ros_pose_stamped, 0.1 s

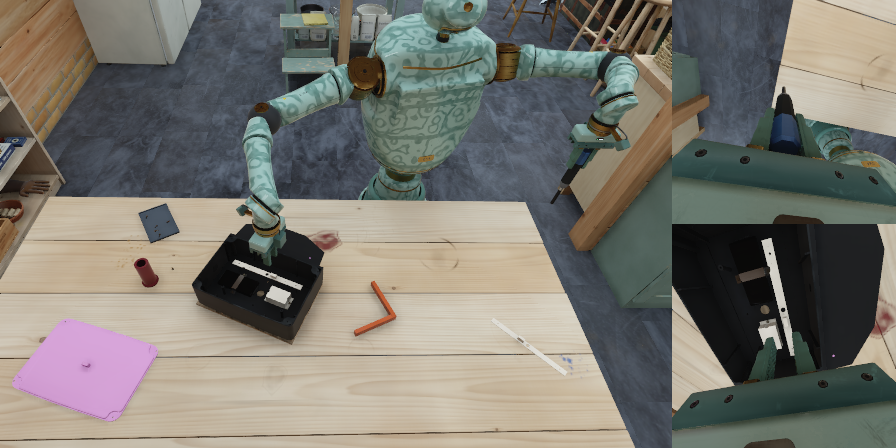R 431 -595 153, 0 -1 -100, -78 63 -1, 24. L 444 310 320, 0 0 -100, -26 -97 0, 27. Base. Camera 1117 -648 1083, -62 21 -76, 28 96 4
right_pose: {position: {x: 0.4313, y: -0.5948, z: 0.1531}, orientation: {x: 0.432, y: -0.902, z: 0.006, w: 0.001}}
right_gripper: {position: 0.0237}
left_pose: {position: {x: 0.4441, y: 0.3097, z: 0.3197}, orientation: {x: -0.992, y: 0.129, z: -0.001, w: 0.001}}
left_gripper: {position: 0.0272}
base: {forward: 0.0000, left: 0.0000, turn_left: 0.000}

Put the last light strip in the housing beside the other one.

right_pose: {position: {x: 0.4312, y: -0.5949, z: 0.1531}, orientation: {x: 0.433, y: -0.901, z: 0.006, w: 0.000}}
left_pose: {position: {x: 0.4439, y: 0.3096, z: 0.3206}, orientation: {x: -0.992, y: 0.128, z: -0.002, w: 0.002}}
left_gripper: {position: 0.0004}
base: {forward: 0.0007, left: -0.0007, turn_left: 0.016}
